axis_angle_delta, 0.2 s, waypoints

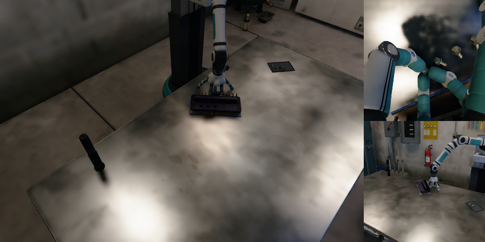R 523 -432 4, -2 3 -100, 63 -78 -4, 9, tips 0 -11 132, 99 -32 140, 9 10 132, -8 9 132, -98 -33 140. Base. Camera 1110 -1314 973, -45 46 -76, 72 69 -1

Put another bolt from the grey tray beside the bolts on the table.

position: -0.1 0.0 -0.4; rotation: -0.34 -0.94 0.08 0.2; gripper: 1.6; thumb: 0.0 -0.6 0.1; index: 0.9 -0.3 -0.7; middle: 0.2 0.4 0.1; ring: -0.2 0.5 0.1; little: -0.8 -0.2 -0.4
base: 0.0 0.0 0.0
